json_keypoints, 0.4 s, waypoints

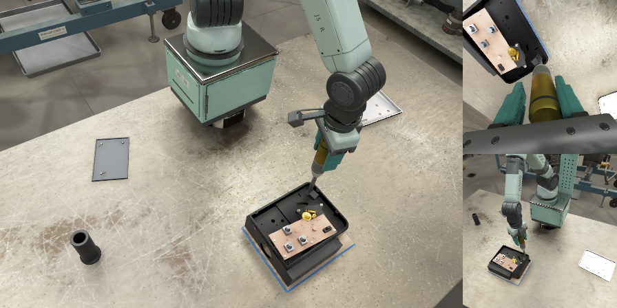R 432 -17 233, -1 10 -99, -92 38 5, 46. Camera 662 -489 829, -46 40 -80, 57 82 8
{"arm": {"points": [433.6, -28.8, 352.2, 463.1, -29.4, 231.3, 401.9, -4.1, 234.4]}}

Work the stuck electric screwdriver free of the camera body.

{"arm": {"points": [440.5, -23.3, 352.2, 469.5, -17.1, 231.3, 403.8, -9.0, 234.1]}}
